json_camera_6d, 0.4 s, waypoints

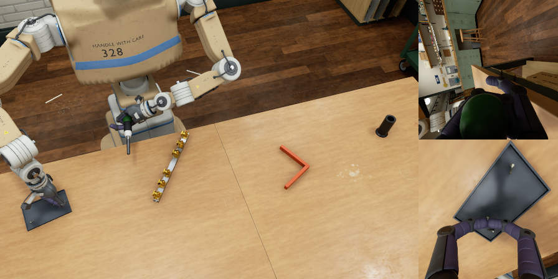R -530 219 1218, -1 59 81, -92 -32 23, 0, tips 0 -8 129, 0 6 130. L -371 -54 1347, -90 36 26, 42 49 77, 0, tips 0 4 140, 0 19 66. Base. Camera 1131, 1 -59 -81
{"right": {"position": [-0.530, 0.219, 1.218], "rotation": [-0.396, 0.741, -0.542, -0.918, -0.324, 0.228], "gripper": 0.000, "thumb": [0.000, -0.008, 0.129], "index": [0.000, 0.006, 0.130]}, "left": {"position": [-0.371, -0.054, 1.347], "rotation": [-0.152, -0.794, 0.588, 0.417, 0.488, 0.767], "gripper": 0.000, "thumb": [0.000, 0.004, 0.140], "index": [0.000, 0.019, 0.066]}, "base": [0.000, 0.000, 0.000]}

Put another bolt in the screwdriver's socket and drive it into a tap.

{"right": {"position": [-0.482, 0.193, 1.208], "rotation": [-0.766, 0.518, -0.382, -0.643, -0.622, 0.446], "gripper": 0.000, "thumb": [0.000, 0.000, 0.125], "index": [0.000, -0.006, 0.122]}, "left": {"position": [-0.371, -0.054, 1.347], "rotation": [-0.152, -0.792, 0.591, 0.422, 0.488, 0.764], "gripper": 0.000, "thumb": [0.000, -0.003, 0.138], "index": [-0.003, -0.010, 0.020]}, "base": [0.000, 0.000, 0.000]}
